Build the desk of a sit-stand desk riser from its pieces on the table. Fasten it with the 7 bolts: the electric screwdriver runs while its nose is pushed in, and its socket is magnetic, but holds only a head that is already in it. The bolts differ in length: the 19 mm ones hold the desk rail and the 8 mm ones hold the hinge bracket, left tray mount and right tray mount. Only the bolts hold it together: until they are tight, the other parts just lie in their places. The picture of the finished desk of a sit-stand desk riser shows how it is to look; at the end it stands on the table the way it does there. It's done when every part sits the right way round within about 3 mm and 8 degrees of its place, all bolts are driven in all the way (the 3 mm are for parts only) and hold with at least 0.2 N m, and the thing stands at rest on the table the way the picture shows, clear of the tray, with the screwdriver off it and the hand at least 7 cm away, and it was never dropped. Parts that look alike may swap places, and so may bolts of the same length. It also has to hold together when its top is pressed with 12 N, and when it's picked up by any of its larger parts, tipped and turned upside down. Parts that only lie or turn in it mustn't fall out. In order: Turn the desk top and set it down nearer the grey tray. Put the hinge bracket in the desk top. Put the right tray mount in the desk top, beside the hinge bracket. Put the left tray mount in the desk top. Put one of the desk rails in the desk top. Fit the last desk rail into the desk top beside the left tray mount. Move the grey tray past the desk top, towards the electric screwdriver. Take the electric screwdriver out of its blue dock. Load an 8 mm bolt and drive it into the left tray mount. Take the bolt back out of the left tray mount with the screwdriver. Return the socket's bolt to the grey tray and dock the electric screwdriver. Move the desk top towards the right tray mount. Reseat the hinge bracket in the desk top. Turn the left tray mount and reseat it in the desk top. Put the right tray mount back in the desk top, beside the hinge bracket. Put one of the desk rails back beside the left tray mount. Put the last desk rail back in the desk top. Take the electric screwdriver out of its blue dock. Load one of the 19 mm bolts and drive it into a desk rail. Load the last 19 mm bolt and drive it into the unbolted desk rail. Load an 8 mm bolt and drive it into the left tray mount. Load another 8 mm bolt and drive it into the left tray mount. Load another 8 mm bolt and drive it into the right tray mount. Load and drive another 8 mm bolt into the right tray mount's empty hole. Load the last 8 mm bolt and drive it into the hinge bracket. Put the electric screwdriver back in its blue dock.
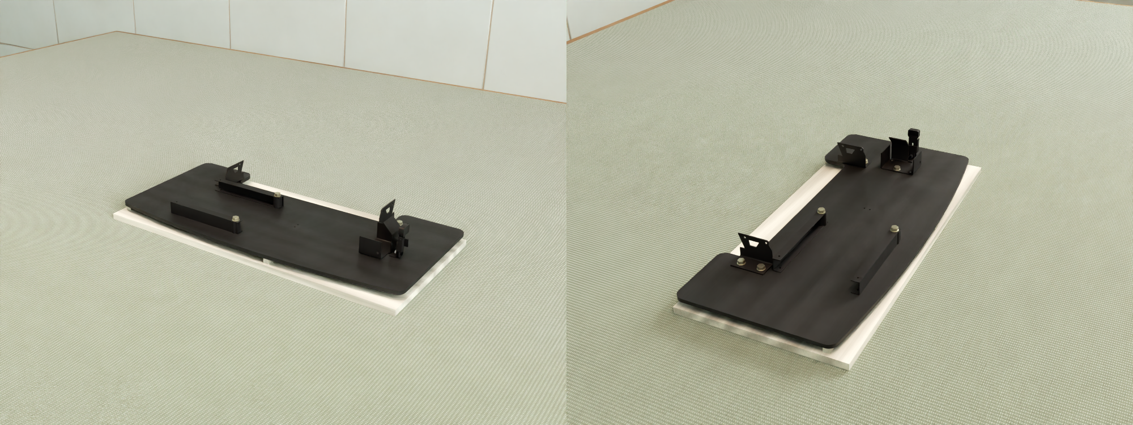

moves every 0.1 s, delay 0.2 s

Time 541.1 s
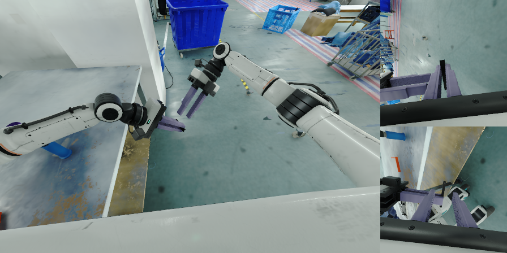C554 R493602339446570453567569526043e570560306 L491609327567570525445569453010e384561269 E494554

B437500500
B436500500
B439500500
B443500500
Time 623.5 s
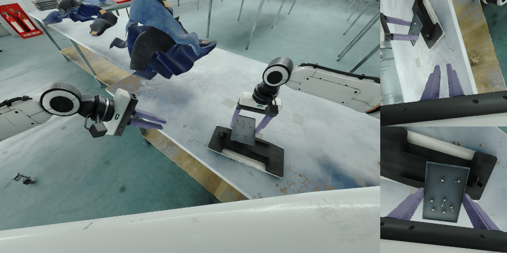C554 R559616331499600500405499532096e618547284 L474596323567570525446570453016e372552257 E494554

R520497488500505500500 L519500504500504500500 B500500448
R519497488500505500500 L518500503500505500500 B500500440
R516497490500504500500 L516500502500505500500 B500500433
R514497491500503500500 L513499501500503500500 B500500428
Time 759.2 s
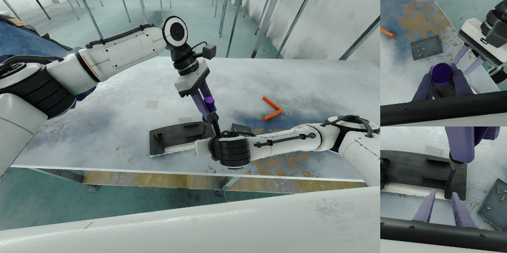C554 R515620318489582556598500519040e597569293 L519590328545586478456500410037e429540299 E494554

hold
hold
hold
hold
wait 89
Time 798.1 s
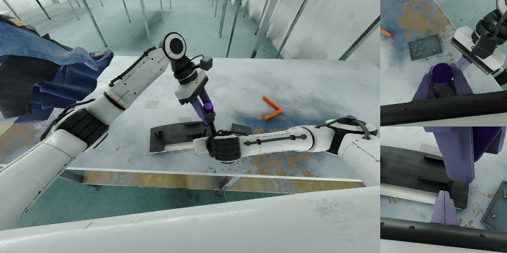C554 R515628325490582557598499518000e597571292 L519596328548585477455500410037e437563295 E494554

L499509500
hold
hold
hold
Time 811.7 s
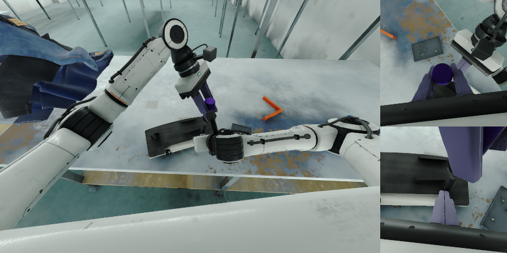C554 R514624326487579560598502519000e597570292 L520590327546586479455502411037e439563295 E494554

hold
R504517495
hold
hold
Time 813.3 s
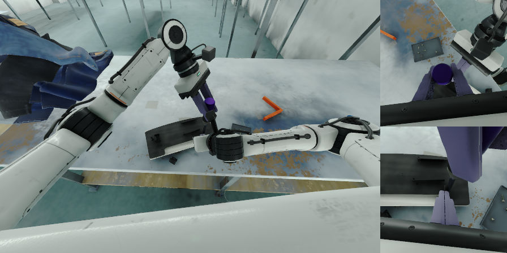C554 R514624326487580559598502519000e598570292 L520590327547585478455502411037e439563294 E494554

hold
hold
hold
hold
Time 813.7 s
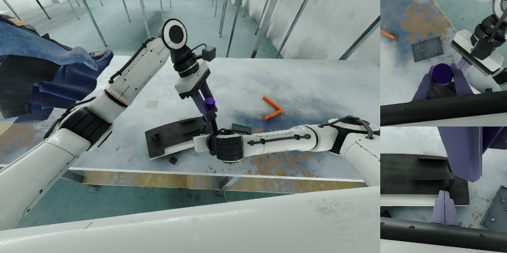C554 R514624326487579560598502519000e598570292 L520590327547586478455502411037e439563294 E494554

hold
R504515495
R505516495
hold
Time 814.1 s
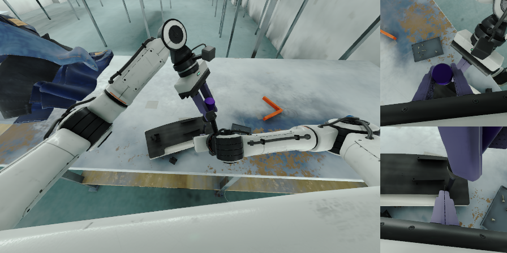C554 R514624326487579560598502519000e598570292 L520590328547585478455502411037e439563295 E494554

R504516495
hold
hold
hold
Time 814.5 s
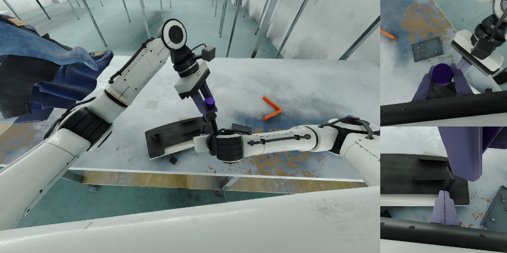C554 R514624326487579560598502519000e598570292 L520590327547586478455502411037e439563294 E494554

hold
hold
L497491500498500503490
L497491500498500502490
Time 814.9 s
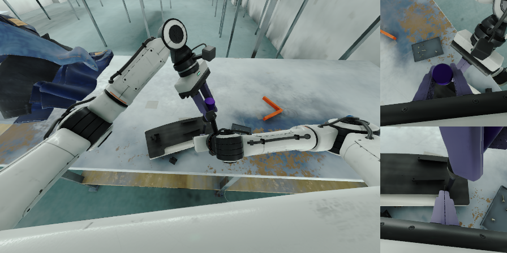C554 R514624326487579560598502519000e598570292 L520590327547586478455502411036e439563295 E494554

L497491500498499502490
L498490500499499503490
hold
L498491500498500503500
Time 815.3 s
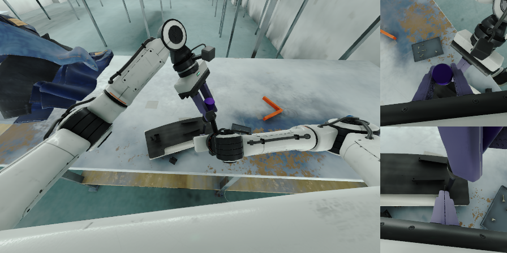C554 R514624326487579559598502519000e597570292 L520590327547585479456502410037e439563294 E494554

hold
hold
hold
hold
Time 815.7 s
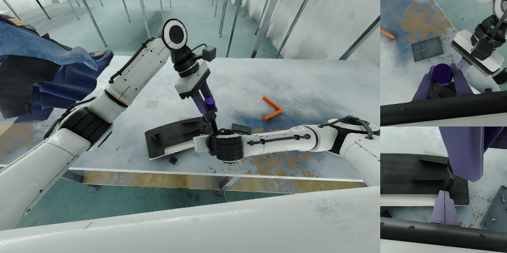C554 R514624326487579559598502519000e598570292 L520590327547586479455502411037e439563294 E494554

hold
hold
hold
hold
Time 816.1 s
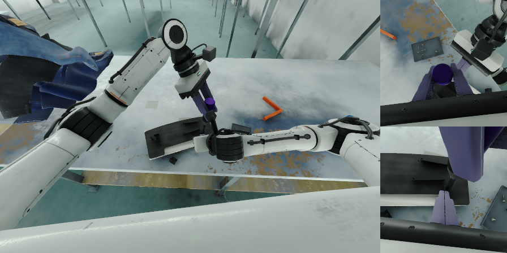C554 R514624326487579559598502519000e598570292 L520590327546586479455502411037e439563295 E494554

hold
hold
hold
hold
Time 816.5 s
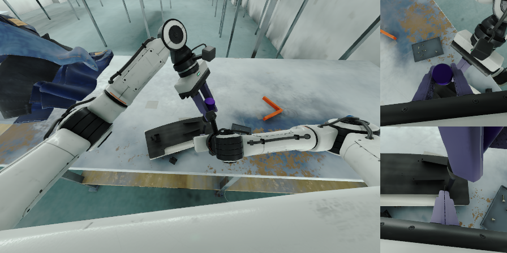C554 R514624326487579559598502519000e598570292 L520590327547586479455502411037e439563294 E494554

hold
hold
hold
hold
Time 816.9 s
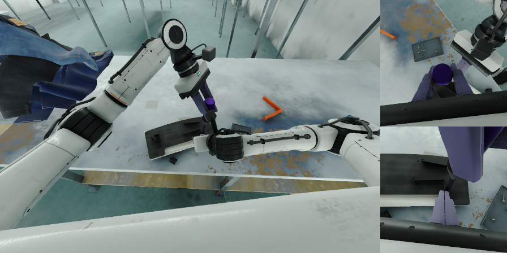C554 R514624326487579559598502519000e598570292 L520590327547585479455502411037e439563294 E494554

hold
hold
hold
hold
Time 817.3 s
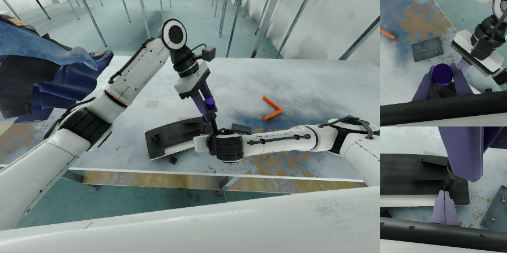C554 R514624326487579559598502519000e598570292 L520590327547585479455502411037e439563294 E494554

hold
hold
hold
hold
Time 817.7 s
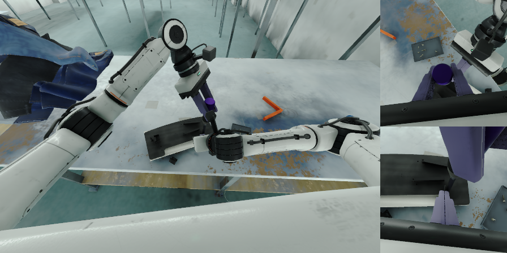C554 R514624326487580559598502519000e598570292 L520590327547586478455502411037e439563295 E494554

hold
L498490500
hold
hold
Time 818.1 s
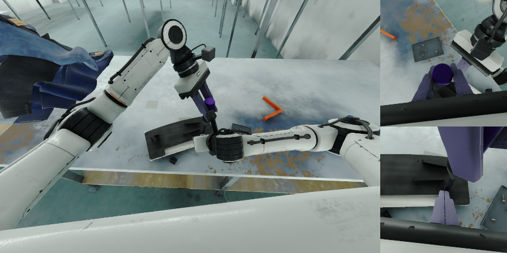C554 R514624326487579559598502519000e598570292 L520590327548585479455502411037e439563294 E494554

hold
hold
hold
hold
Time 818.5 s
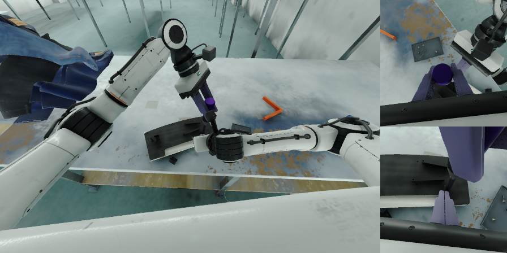C554 R514624326487580559598502519000e598570292 L520590327547586478455502411037e439563295 E494554

hold
hold
hold
hold
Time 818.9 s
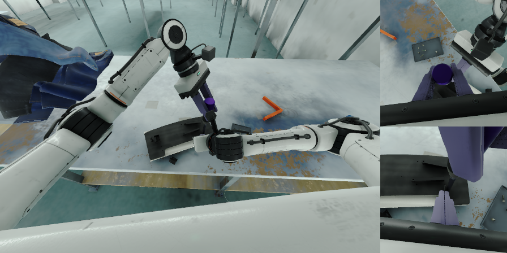C554 R514624326487579559598502519000e598570292 L520590327547585478455502410037e439563294 E494554

hold
hold
hold
hold
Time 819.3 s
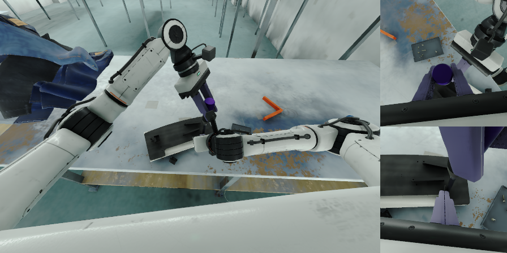C554 R514624326487579559598502519000e598570292 L520590327547585478455502411037e439563295 E494554

hold
hold
hold
hold
